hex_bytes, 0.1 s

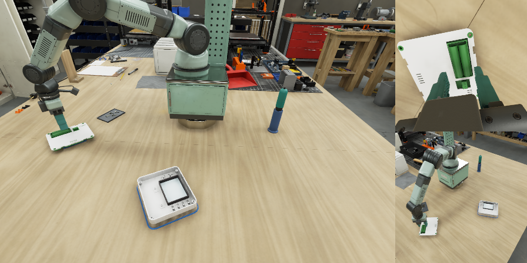R -560 474 725, 1 100 0, -64 1 77, 45. Camera 534, 1 57 82, 100 -2 0

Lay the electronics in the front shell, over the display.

80080081A800800800860
